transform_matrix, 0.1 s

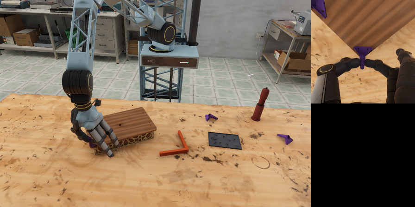R 760 -244 91, -1 -1 -100, 28 96 -1, 9, tips 0 -19 158, 30 100 174, 0 13 160, -30 109 170. Camera 1359 60 702, -83 -6 -56, -8 100 2
matrix: -0.960 0.280 -0.006 0.760 0.280 0.960 -0.005 -0.244 0.004 -0.007 -1.000 0.091; gripper: 0.009; thumb: 0.000 -0.019 0.158; index: 0.030 0.100 0.174; middle: 0.000 0.013 0.160; ring: -0.030 0.109 0.170

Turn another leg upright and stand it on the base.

matrix: -0.960 0.280 -0.005 0.761 0.280 0.960 -0.006 -0.244 0.004 -0.007 -1.000 0.089; gripper: 0.000; thumb: 0.000 -0.017 0.157; middle: 0.000 0.008 0.157; ring: -0.030 0.111 0.168
